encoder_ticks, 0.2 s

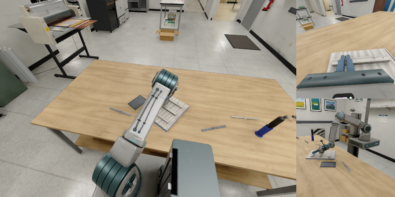R joints 113 64 20 102 30 -58 155, -104 -656 54, -49 -76 -43, -84 54 -1, 6. Torso joints 535. Base. Head -80 47. Camera -63 71 787, 12 -67 -73, -98 -17 0
3329,2777,2278,3206,2384,1385,3806,6,535,0,0,2048,1138,2580

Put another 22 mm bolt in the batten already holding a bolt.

3328,2781,2277,3204,2382,1384,3807,0,535,0,0,2048,1139,2580
